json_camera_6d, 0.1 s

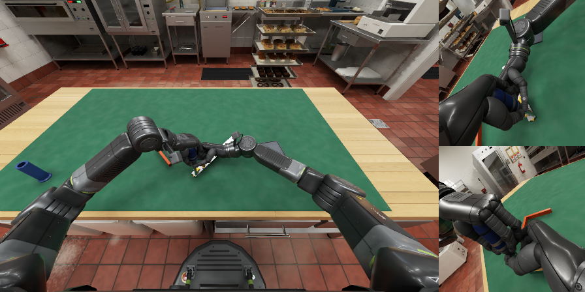R -102 67 575, -72 67 -16, -65 -58 50, 4, tips 15 33 123, 16 61 125, 6 45 63, -10 43 56, -22 42 51. L -99 49 559, 3 66 75, -71 55 -45, 22, tips 24 -26 124, 23 -64 125, 6 -63 124, -10 -43 56, -22 -42 50. Base. Head 0 46. Camera 589, 0 -65 -76
{"right": {"position": [-0.102, 0.067, 0.575], "rotation": [-0.238, -0.464, -0.853, -0.649, -0.578, 0.495], "gripper": 0.004, "thumb": [0.015, 0.033, 0.123], "index": [0.016, 0.061, 0.125], "middle": [0.006, 0.045, 0.063], "ring": [-0.010, 0.043, 0.056], "little": [-0.022, 0.042, 0.051]}, "left": {"position": [-0.099, 0.049, 0.559], "rotation": [0.706, 0.520, -0.480, -0.708, 0.546, -0.449], "gripper": 0.022, "thumb": [0.024, -0.026, 0.124], "index": [0.023, -0.064, 0.125], "middle": [0.006, -0.063, 0.124], "ring": [-0.010, -0.043, 0.056], "little": [-0.022, -0.042, 0.050]}, "base": [0.000, 0.000, 0.000], "head": [0.000, 0.797]}

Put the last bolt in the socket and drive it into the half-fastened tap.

{"right": {"position": [-0.101, 0.064, 0.574], "rotation": [-0.238, -0.466, -0.852, -0.646, -0.579, 0.497], "gripper": 0.000, "thumb": [0.020, 0.060, 0.112], "index": [0.022, 0.031, 0.110], "middle": [0.006, 0.045, 0.063], "ring": [-0.010, 0.043, 0.056], "little": [-0.021, 0.041, 0.051]}, "left": {"position": [-0.101, 0.051, 0.557], "rotation": [0.706, 0.519, -0.481, -0.708, 0.541, -0.454], "gripper": 0.007, "thumb": [0.020, -0.059, 0.111], "index": [0.021, -0.049, 0.120], "middle": [0.006, -0.049, 0.118], "ring": [-0.010, -0.043, 0.056], "little": [-0.022, -0.042, 0.050]}, "base": [0.000, 0.000, 0.000], "head": [0.000, 0.797]}
